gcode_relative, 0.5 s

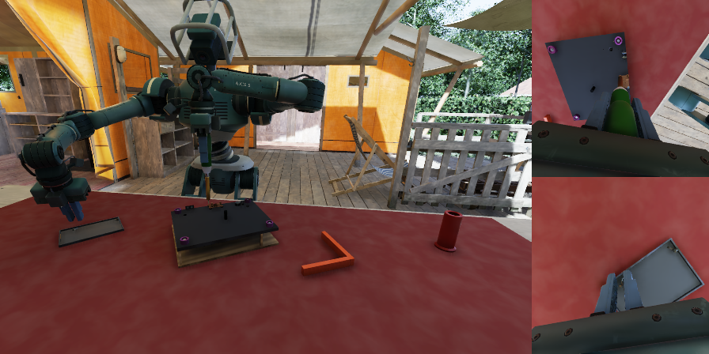R 494 -270 42, -31 -12 -94, -36 93 0, 12. L 409 99 215, -1 1 -100, -98 -18 0, 34. Base. Camera 1069 346 370, -95 -11 -30, -12 99 2

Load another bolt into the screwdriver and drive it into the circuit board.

T2 G91 G1 X-1.5 Y3.1 Z-9.3 A0.0 B0.0 C0.0 S0.0
